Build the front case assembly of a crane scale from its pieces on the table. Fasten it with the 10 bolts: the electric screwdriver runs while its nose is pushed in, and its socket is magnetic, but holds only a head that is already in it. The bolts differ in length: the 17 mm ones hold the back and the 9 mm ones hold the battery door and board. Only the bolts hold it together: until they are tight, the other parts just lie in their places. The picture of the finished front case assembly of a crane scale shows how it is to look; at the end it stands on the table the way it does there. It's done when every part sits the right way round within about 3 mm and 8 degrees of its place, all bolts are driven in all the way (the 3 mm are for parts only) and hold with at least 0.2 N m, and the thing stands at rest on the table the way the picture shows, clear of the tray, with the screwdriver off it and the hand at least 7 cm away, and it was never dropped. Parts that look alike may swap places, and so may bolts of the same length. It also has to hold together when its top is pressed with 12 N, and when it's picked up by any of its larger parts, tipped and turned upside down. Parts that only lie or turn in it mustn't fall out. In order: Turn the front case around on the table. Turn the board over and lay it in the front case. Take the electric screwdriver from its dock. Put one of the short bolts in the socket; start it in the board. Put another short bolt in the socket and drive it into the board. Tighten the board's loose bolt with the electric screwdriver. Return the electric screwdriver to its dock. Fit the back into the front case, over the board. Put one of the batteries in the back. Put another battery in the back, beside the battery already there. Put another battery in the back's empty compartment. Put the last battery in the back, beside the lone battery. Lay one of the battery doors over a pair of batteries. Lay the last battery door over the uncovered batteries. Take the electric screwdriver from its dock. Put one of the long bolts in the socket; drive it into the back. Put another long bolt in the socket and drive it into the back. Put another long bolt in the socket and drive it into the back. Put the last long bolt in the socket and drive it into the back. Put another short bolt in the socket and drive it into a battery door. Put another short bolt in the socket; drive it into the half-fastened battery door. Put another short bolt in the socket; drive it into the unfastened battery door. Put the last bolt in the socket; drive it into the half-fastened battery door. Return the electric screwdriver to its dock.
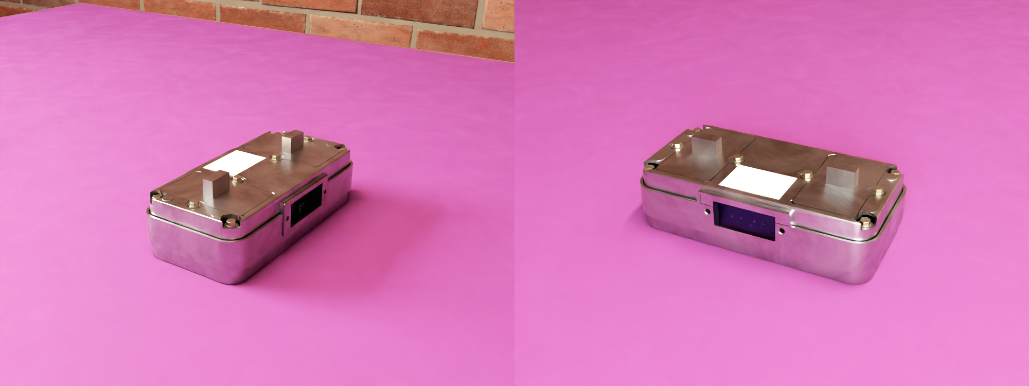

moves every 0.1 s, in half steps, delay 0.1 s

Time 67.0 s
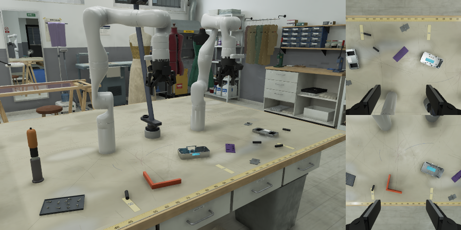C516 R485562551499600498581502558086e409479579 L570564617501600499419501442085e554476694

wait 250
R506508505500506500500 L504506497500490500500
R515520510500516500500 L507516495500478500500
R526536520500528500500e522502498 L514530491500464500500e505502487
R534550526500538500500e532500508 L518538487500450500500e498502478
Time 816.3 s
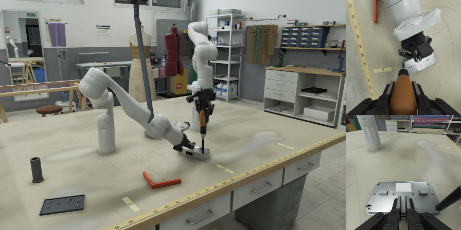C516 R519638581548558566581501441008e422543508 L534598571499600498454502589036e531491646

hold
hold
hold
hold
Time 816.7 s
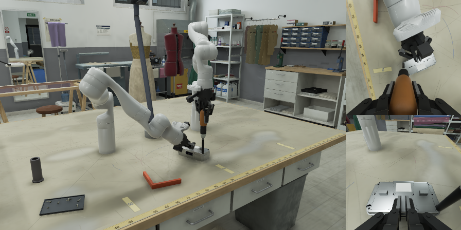C516 R519638581548557566581501441008e422543508 L534598571499600498454502589036e531491646

L499512502
hold
hold
hold
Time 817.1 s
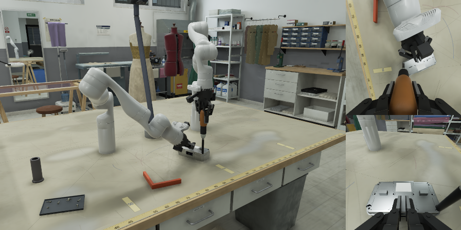C516 R519638581548557566581501441008e422543508 L534598571499600498454502589036e531491646

hold
hold
hold
L500512500
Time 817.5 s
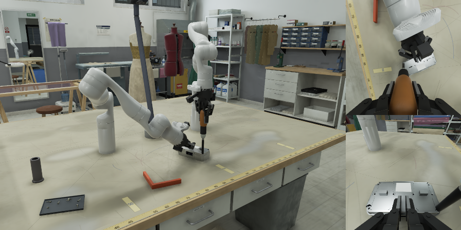C516 R519638581548557567581501441008e422543508 L534598571499600498454502589036e531491646

hold
hold
hold
hold
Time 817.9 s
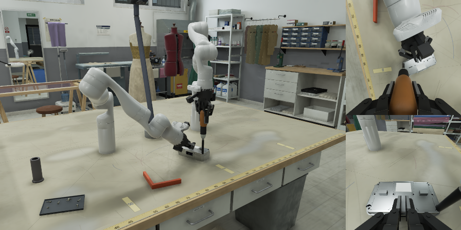C516 R520638581548557566581501441008e422543508 L534598571499600498453502588036e531491646

hold
L499510502
hold
hold
hold
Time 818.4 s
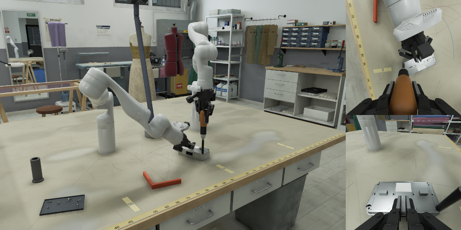C516 R520638581548557566581501441008e422543508 L534598571499600498454502589036e531491646

L499512502
L499514502
hold
L499514502
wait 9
Re452604462 Le488504498
hold
hold
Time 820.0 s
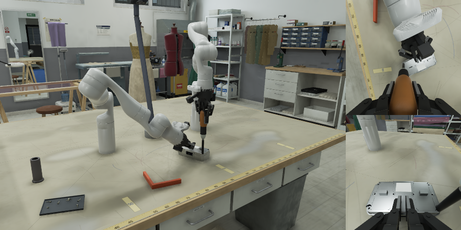C516 R519638581547558567581501441008e419548506 L534598571499600498454502589036e530491646

R500514500
hold
hold
hold
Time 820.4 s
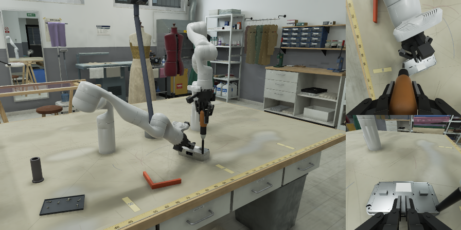C516 R520638581548558566581501441008e415556503 L534598571499600498454502589036e530491646

hold
hold
hold
hold
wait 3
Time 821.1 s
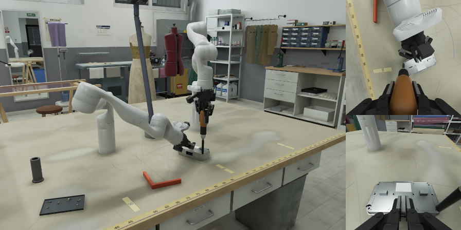C516 R520638581548557566581501441008e415556503 L534598571499600498454502589036e530491646

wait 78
L499510502
L499504502
L499496502
L500490500
L500482500
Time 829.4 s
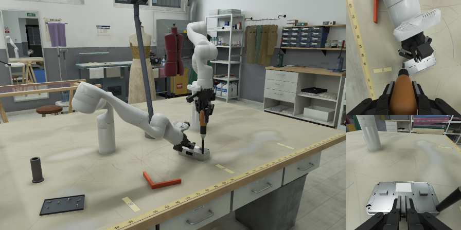C516 R520638581548557566581501441008e415556503 L534597571499600497454502589036e530491646

L500466500
R500510500 L500454500
R499500502 L502452501
R497490496 L500452500
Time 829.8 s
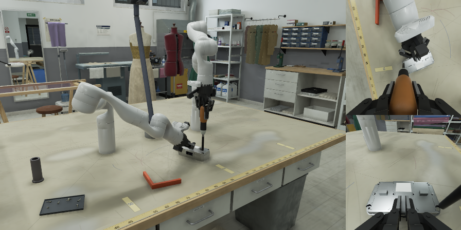C516 R520638581548557566581501441008e415556503 L534591571499600498454502589036e530490648

R489482487 L500460500
R479474471 L500476500
R467466458499500502500
R456460446494500503500 L500494500
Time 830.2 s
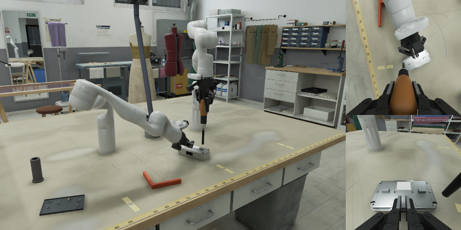C516 R516633577548558566581501441008e408551504 L534584571499600498454502589036e530489649

R441466436486500511500
R429478432476500519500
R420496432466498527500
R414508435458498533500
